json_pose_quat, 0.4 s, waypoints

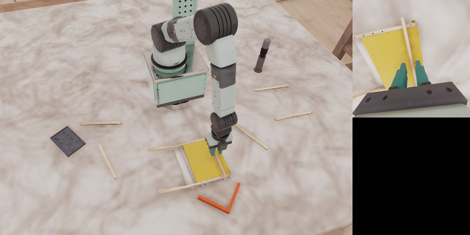R 408 50 68, -1 0 -100, 2 100 0, 25. Camera 901 -280 1010, -59 19 -78, 30 95 0
{"arm": {"position": [0.408, 0.050, 0.068], "rotation": [0.007, -0.008, -1.000, 0.000], "gripper": 0.025}}

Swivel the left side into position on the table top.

{"arm": {"position": [0.411, 0.051, 0.046], "rotation": [0.003, -0.008, -1.000, -0.001]}}
